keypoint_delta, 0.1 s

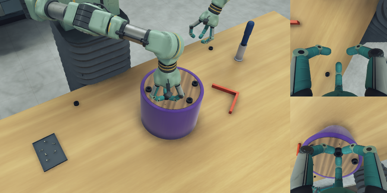R 80 744 634, 4 100 -2, -87 4 49, 19, tips 0 -18 131, 15 8 131, -15 9 132. L 269 825 1085, -37 90 -23, -93 -37 3, 44, tips 0 30 133, 26 -14 133, -26 -15 133. Base. Camera 973, 0 76 65, 100 0 0

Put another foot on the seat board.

R500502501488501505513500491t500503499i494498497m506497496 L522514531525522518539507521t500499500i499500500m500501500 B500500500
